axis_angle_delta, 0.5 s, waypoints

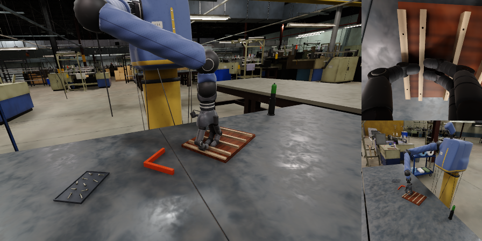R 725 12 17, -2 2 -100, -47 88 3, 6, tips 0 -15 158, 15 13 159, -15 14 159. Base. Camera 1343 -292 374, -91 27 -31, 30 95 -6

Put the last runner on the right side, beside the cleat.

position: 0.0 0.0 -0.3; rotation: 0.47 0.28 -0.84 0.1; gripper: 0.3; thumb: 0.0 0.2 -0.1; index: 0.0 -0.1 -0.1; middle: 0.0 -0.1 0.0
